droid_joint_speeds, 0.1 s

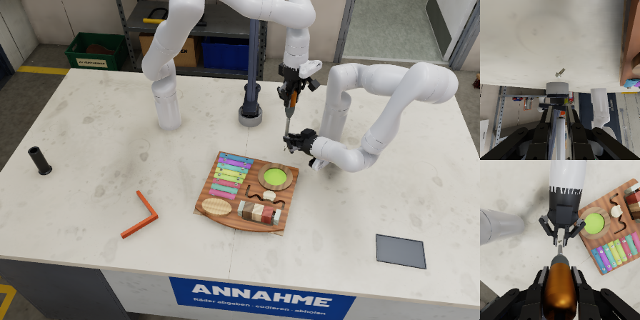R joints 47 36 -55 79 31 79 -52, 170 151 265, 2 2 -100, 76 -64 0, 34. L joints -22 57 -22 128 -27 53 -17, 184 166 91, -65 -64 -42, 70 -71 -1, 20. Camera 1191 87 1103, -65 -7 -75, -11 99 0

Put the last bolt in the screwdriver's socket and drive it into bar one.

[0.00, 0.00, 0.00, 0.00, 0.00, 0.00, 0.00, 1.00, 0.00, 0.00, 0.00, 0.00, 0.00, 0.00, 0.00, 0.78]
